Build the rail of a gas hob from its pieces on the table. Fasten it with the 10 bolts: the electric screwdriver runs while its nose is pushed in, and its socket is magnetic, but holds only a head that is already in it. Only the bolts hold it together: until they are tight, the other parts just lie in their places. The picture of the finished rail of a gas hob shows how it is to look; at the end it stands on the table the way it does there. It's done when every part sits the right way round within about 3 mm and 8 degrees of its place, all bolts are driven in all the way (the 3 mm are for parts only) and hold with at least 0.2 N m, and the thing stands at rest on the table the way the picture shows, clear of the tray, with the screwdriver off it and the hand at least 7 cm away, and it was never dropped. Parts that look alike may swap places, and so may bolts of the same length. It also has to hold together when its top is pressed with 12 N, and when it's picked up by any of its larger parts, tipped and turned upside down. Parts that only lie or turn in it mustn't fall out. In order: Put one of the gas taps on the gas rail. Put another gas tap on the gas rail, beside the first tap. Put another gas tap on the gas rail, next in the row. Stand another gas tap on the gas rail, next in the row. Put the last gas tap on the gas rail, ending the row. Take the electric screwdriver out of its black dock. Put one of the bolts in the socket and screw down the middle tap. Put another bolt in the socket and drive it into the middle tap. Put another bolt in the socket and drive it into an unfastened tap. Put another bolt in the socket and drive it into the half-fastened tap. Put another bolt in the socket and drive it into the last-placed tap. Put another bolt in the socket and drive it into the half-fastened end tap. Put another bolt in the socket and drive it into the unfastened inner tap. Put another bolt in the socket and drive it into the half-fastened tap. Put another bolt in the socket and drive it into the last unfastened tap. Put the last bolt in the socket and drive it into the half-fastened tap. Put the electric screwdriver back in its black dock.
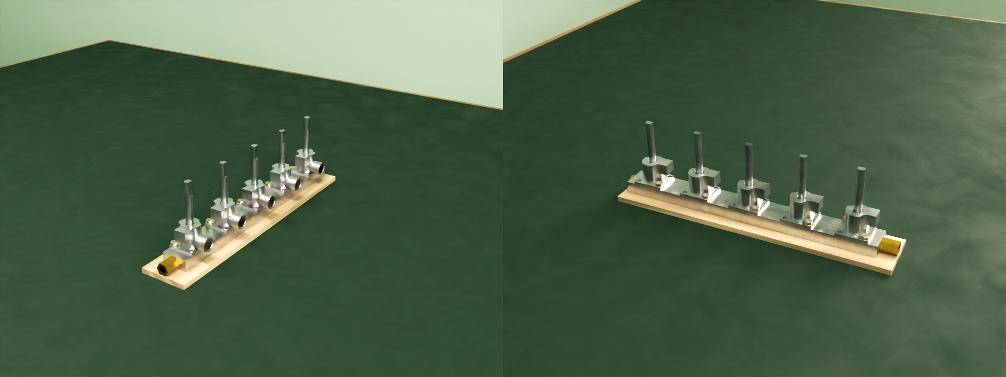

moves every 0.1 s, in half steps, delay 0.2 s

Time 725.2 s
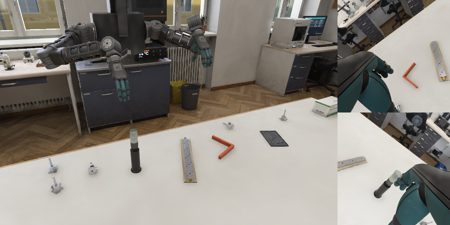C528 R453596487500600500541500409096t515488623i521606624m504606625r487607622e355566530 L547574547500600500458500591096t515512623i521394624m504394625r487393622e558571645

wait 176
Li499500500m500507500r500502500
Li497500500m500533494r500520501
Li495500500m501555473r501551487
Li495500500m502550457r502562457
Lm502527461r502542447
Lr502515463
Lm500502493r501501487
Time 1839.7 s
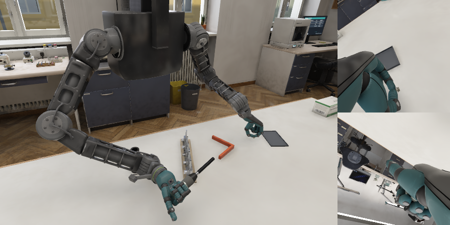C528 R524621364542426447562566457000t564596580i522533565m505530559r489530562e412596411 L612659487499599483400497492000t518460606i519446607m507457568r490459561e559601581

R598494490484452493500 L423492431485506497500
R599496491486452499500 L424494428485506497500e468526472
R598500499487454505500 L425494426482506497500
R599504507487454514500 L427492426482506497500
R596508518487458521500 L422494429480506498500e466522469
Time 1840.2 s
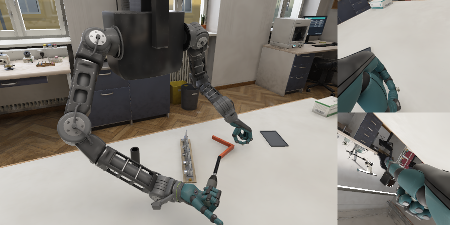C528 R551621364555419480578559479000t564596580i522533565m505530559r489529561e434593403 L592657467501595469400500497000t518460606i519446607m507457568r490459561e550608573

R593514525486464529500 L421492430480506498500
R589522534487470533500 L426492432483508498500
R584528542486476536500 L433492432483506498500
R572536549488484535500 L445494437486506499500e477516465
R559540554488490532500 L455496445488504500500
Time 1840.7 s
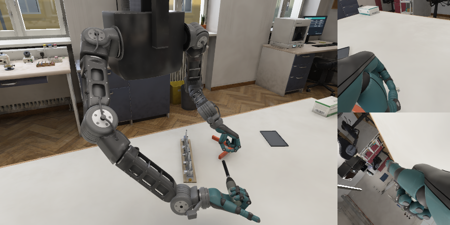C528 R573626373575434507566574491000t564596580i522533565m505530559r489529561e454585399 L574655450501589455400502502000t518460606i519446607m507457568r490459561e540613564

R541536550491496524500 L469496458490504499500
R525524539496498516500 L478496466493502500500
R510516522499500510500 L489498474e507506480
R505504509 L496500481498500501500e520504486
R503498501499500503500 L502500492
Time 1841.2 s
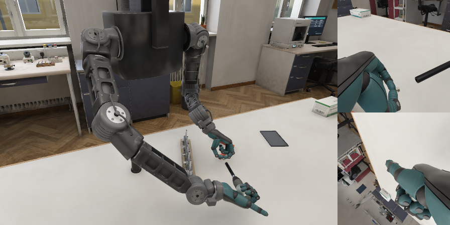C528 R583635384585450515552585488000t564596580i522533565m505530559r489529561e460585401 L565654439500586449400503504000t518460606i519446607m507457568r490459561e538616556

hold
hold
R500500500
hold
hold
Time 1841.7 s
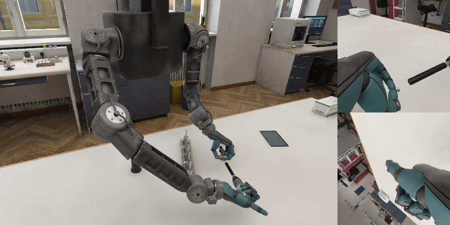C528 R584635384586451515551585487000t564596580i522533565m505530559r489529561e460584400 L566654438500586448400502504000t518460606i519446607m507457568r490459561e539616555

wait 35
L501500497498500504500
L501498495495502507500
L503496494490502515500
L502496492487502521500
L504496491484502525500
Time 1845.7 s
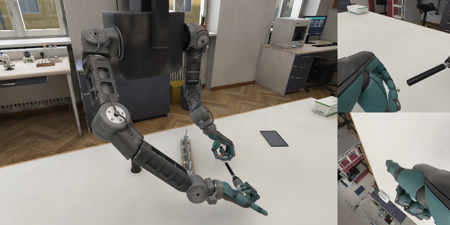C528 R584635384586451515551585487000t564596580i522533565m505530559r489529561e460584400 L566653436494583445400497505000t518460606i519446607m507457568r490459561e540616556

L504496491485502522500e520496511
L504498491489502518500
L503498489494502510500
hold
L500498496
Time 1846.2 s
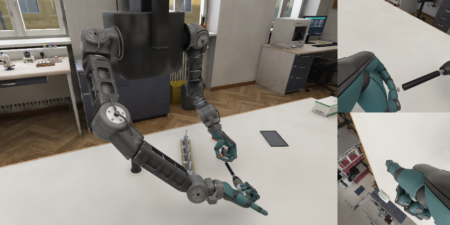C528 R584635384586451515551585487000t564596580i522533565m505530559r489529561e460584400 L566652433479575437402480508000t518460606i519446607m507457568r490459561e544616557

Li501503499
hold
hold
L500502500
Li500502498
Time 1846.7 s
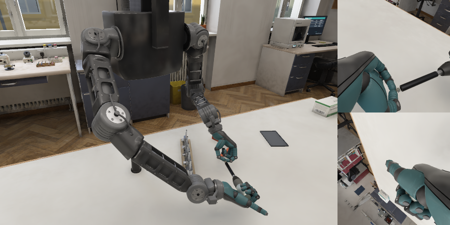C528 R584635384586451515551585487000t564596580i522533565m505530559r489529561e460584400 L566652433479575437402480508000t518460606i520447608m507457568r490459561e544616557

hold
hold
L500498500
hold
hold
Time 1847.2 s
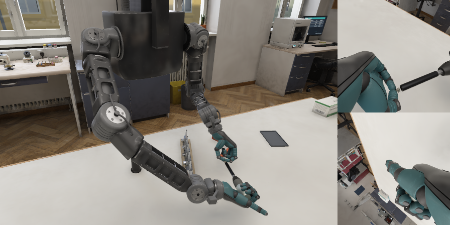C528 R584635384586451515551585487000t564596580i522533565m505530559r489529561e460584400 L566652433479575437402480508000t518460606i519447607m507457568r490459561e544616557

L502502499
hold
L500498500
L500498500
hold
hold
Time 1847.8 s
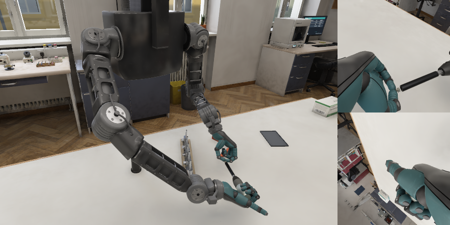C528 R584635384586451515551585487000t564596580i522533565m505530559r489529561e460584400 L566652433479575437402480508000t518460606i519447607m507457568r490459561e544616557

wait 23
L500498500499500498500t500498499i501503498m500500499r500499499
L501498497500500496500m500499498r500499498
L500500496500498493500i501504497
L499500494500498493500m500499498r500500498
L499498494499498494500i500504498
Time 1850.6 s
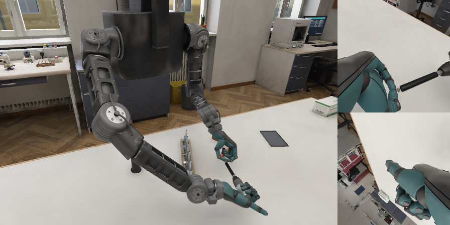C528 R584635384586451515551585487000t564596580i522533565m505530559r489529561e460584400 L566652433481575437402482508000t518460606i520447607m507456567r490458559e543616557

L500498496
L500500496m500500499r500499499
L501502497
R500500500501500502500 L501504497
L502504499
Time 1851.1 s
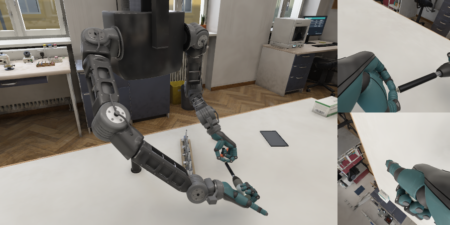C528 R584635384586451515551585487000t564596580i522533565m505530559r489529561e460584400 L566652432484575436401486507000t517461606i519447608m507455565r490458557e542616556

L502504499503500501500
L503502498507498500500
R502498499 L503500498513496502500
L499498498520492502500e506508466
L498496497525490504500e521508456
